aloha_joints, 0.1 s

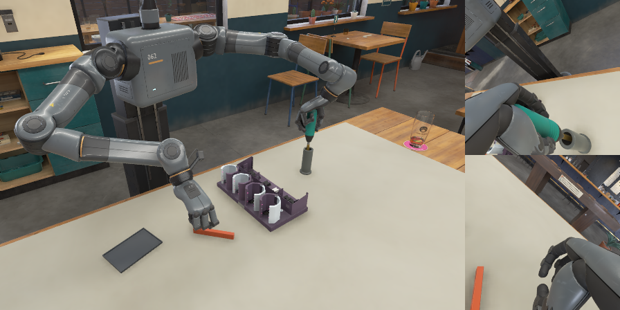R joints 20 68 -48 119 22 -63 74, 541 -260 113, 0 0 -100, 98 -18 0, 2, tips 18 33 107, 25 60 109, 6 44 74, -13 40 66. L joints 62 64 -60 81 112 -103 -126, 545 316 200, 11 -1 -99, 90 42 10, 28, tips 17 -25 123, 26 -70 124, 6 -69 124, -14 -43 56. Torso joints 688. Base. Camera 1042 -695 731, -57 64 -51, 75 66 -1
[1.075, 1.121, -1.044, 1.411, 1.962, -1.801, -2.195, 0.29, 0.017, -0.025, 0.123, 0.026, -0.070, 0.124, 0.006, -0.069, 0.124, -0.014, -0.043, 0.056, 0.352, 1.179, -0.842, 2.080, 0.386, -1.099, 1.294, 0.02, 0.018, 0.033, 0.107, 0.025, 0.060, 0.109, 0.006, 0.044, 0.074, -0.013, 0.040, 0.066, 0.688, 0.000, 0.000, 0.000]

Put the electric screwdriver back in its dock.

[1.050, 1.100, -1.052, 1.395, 1.936, -1.774, -2.213, 0.13, 0.019, -0.052, 0.114, 0.027, -0.058, 0.121, 0.005, -0.057, 0.119, -0.013, -0.042, 0.057, 0.350, 1.180, -0.841, 2.081, 0.385, -1.098, 1.295, 0.02, 0.018, 0.034, 0.108, 0.025, 0.059, 0.109, 0.006, 0.044, 0.074, -0.013, 0.040, 0.066, 0.689, 0.000, 0.000, 0.000]
